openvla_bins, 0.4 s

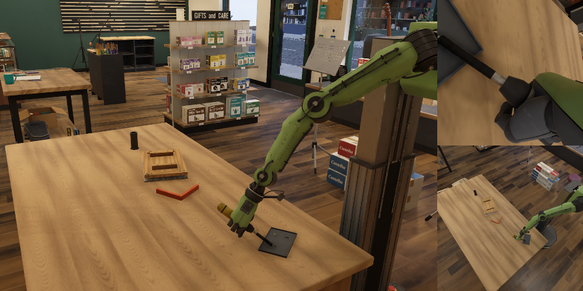R 58 297 1323, -34 66 67, -43 53 -73, 0, tips 35 65 102, 20 39 66, 5 38 66, -10 36 60. Base. Camera 750, 1 -94 -34

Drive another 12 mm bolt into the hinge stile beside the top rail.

138 129 125 129 129 128 0 128 128 128 128 128 128 129 128 128 128 128 128 128 128 128
